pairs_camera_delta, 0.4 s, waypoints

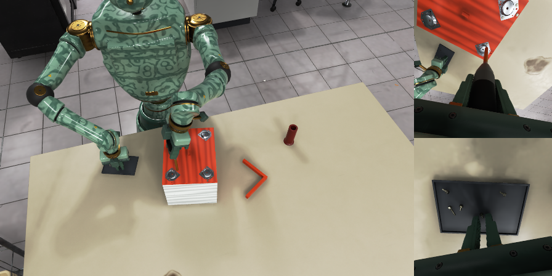R -385 129 1392, 1 58 82, 98 -17 10, 11. L -115 39 1022, -27 63 73, 32 77 -55, 36. Base. Camera 1219, -2 -58 -82

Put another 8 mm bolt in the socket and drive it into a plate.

R: position x=+0 y=+1 z=+0 rotation rx=+0.1 ry=+0.3 rz=+0.4 grip=-9 | L: position x=+0 y=-1 z=-1 grip=-10 | base forward=+0 left=+0 turn_left=+0.0
